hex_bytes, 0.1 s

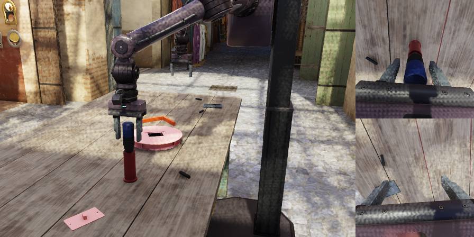R 25 298 1858, 0 100 0, -90 0 43, 110. L -157 355 945, 0 100 0, -96 0 26, 62. Base. Camera 1273, 0 30 96, 100 -1 0

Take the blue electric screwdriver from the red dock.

8008008008008008000007FE7FF827800800800706800800800
